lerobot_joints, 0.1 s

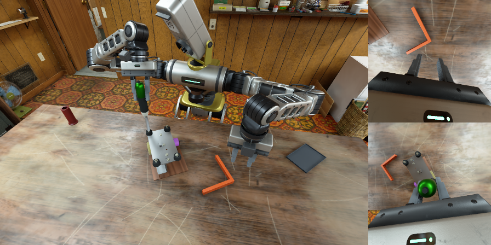R joints 115 36 -67 107 -79 104 -124, 398 -101 287, 41 15 -90, 35 -94 0, 31. L joints 112 52 -90 90 -76 106 -140, 460 280 171, 0 0 -100, 0 100 0, 39. Torso joints 225. Base. Camera 822 219 635, -69 -26 -68, -34 94 -1
{"right_j1.pos": 115.4, "right_j2.pos": 35.9, "right_j3.pos": -66.9, "right_j4.pos": 107.5, "right_j5.pos": -78.9, "right_j6.pos": 103.9, "right_j7.pos": -124.3, "right_grip.pos": 28, "left_j1.pos": 111.7, "left_j2.pos": 51.5, "left_j3.pos": -90.3, "left_j4.pos": 89.6, "left_j5.pos": -76.3, "left_j6.pos": 106.4, "left_j7.pos": -139.8, "left_grip.pos": 35, "t1.pos": 225.4, "forward.pos": 0.0, "left.pos": 0.0, "turn_left.pos": 0.0}

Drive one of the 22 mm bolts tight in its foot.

{"right_j1.pos": 114.9, "right_j2.pos": 36.0, "right_j3.pos": -67.1, "right_j4.pos": 107.8, "right_j5.pos": -79.1, "right_j6.pos": 103.5, "right_j7.pos": -124.2, "right_grip.pos": 0, "left_j1.pos": 111.7, "left_j2.pos": 51.5, "left_j3.pos": -90.3, "left_j4.pos": 89.5, "left_j5.pos": -76.3, "left_j6.pos": 106.4, "left_j7.pos": -139.9, "left_grip.pos": 35, "t1.pos": 225.2, "forward.pos": -0.2, "left.pos": 0.0, "turn_left.pos": 0.0}
